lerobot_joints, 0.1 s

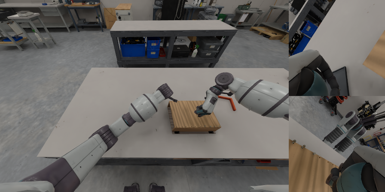R joints 62 69 -57 102 115 -89 -138, 515 -348 133, 15 38 -91, -91 41 1, 0, tips 47 79 127, 30 52 80, 8 50 81. L joints 52 4 -52 90 -3 -88 30, 699 -113 37, 2 30 -95, -96 26 6, 0, tips 25 -50 132, 28 -66 134, 9 -55 85. Torso joints 507. Base. Head 0 50. Camera 175 -1 712, 64 0 -77, 0 -100 0
{"right_j1.pos": 61.8, "right_j2.pos": 68.6, "right_j3.pos": -57.4, "right_j4.pos": 101.9, "right_j5.pos": 114.8, "right_j6.pos": -89.3, "right_j7.pos": -138.0, "right_grip.pos": 0, "right_thumb_x.pos": 46.9, "right_thumb_y.pos": 79.0, "right_thumb_z.pos": 127.4, "right_index_x.pos": 30.3, "right_index_y.pos": 52.3, "right_index_z.pos": 80.1, "right_middle_x.pos": 7.9, "right_middle_y.pos": 50.4, "right_middle_z.pos": 80.6, "left_j1.pos": 52.4, "left_j2.pos": 4.1, "left_j3.pos": -52.5, "left_j4.pos": 89.8, "left_j5.pos": -3.3, "left_j6.pos": -87.9, "left_j7.pos": 29.8, "left_grip.pos": 0, "left_thumb_x.pos": 24.6, "left_thumb_y.pos": -49.8, "left_thumb_z.pos": 132.3, "left_index_x.pos": 27.7, "left_index_y.pos": -66.4, "left_index_z.pos": 134.4, "left_middle_x.pos": 8.6, "left_middle_y.pos": -54.9, "left_middle_z.pos": 85.2, "t1.pos": 507.0, "forward.pos": 0.0, "left.pos": 0.0, "turn_left.pos": 0.0, "pan.pos": 0.0, "tilt.pos": 50.1}

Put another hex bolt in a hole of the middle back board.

{"right_j1.pos": 62.1, "right_j2.pos": 68.5, "right_j3.pos": -57.3, "right_j4.pos": 102.3, "right_j5.pos": 114.8, "right_j6.pos": -89.4, "right_j7.pos": -137.3, "right_grip.pos": 0, "right_thumb_x.pos": 46.6, "right_thumb_y.pos": 80.3, "right_thumb_z.pos": 126.5, "right_index_x.pos": 30.3, "right_index_y.pos": 52.1, "right_index_z.pos": 80.0, "right_middle_x.pos": 7.9, "right_middle_y.pos": 50.4, "right_middle_z.pos": 80.5, "left_j1.pos": 49.8, "left_j2.pos": 8.7, "left_j3.pos": -56.0, "left_j4.pos": 99.3, "left_j5.pos": -4.7, "left_j6.pos": -87.3, "left_j7.pos": 28.0, "left_grip.pos": 0, "left_thumb_x.pos": 24.7, "left_thumb_y.pos": -50.9, "left_thumb_z.pos": 131.9, "left_index_x.pos": 27.8, "left_index_y.pos": -65.6, "left_index_z.pos": 133.4, "left_middle_x.pos": 8.6, "left_middle_y.pos": -55.0, "left_middle_z.pos": 84.5, "t1.pos": 506.7, "forward.pos": 0.0, "left.pos": 0.0, "turn_left.pos": 0.0, "pan.pos": -0.1, "tilt.pos": 50.1}
